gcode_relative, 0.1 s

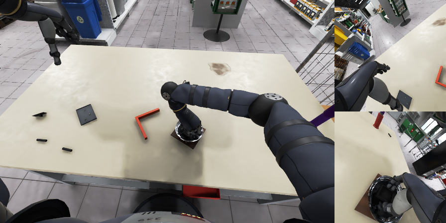R 457 -77 789, -3 1 -100, -53 -85 1, 42, tips 15 18 124, 25 75 125, 6 75 125, -10 43 57, -22 42 51. L 511 334 1134, 0 0 -100, -100 0 0, 96, tips 15 12 123, 21 -106 124, 4 -106 125, -13 -107 122, -28 -104 102. Base. Camera 124 5 1360, 60 4 -80, 7 -100 0

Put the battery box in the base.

T1 G91 G1 X0.0 Y0.0 Z0.0 A0.0 B0.0 C0.0 S53.2
T1 M100 (thumb) 0.9 -1.4 -0.1
T1 M100 (ring) 0.0 1.0 -0.5
T1 M100 (little) 0.0 -1.0 1.5
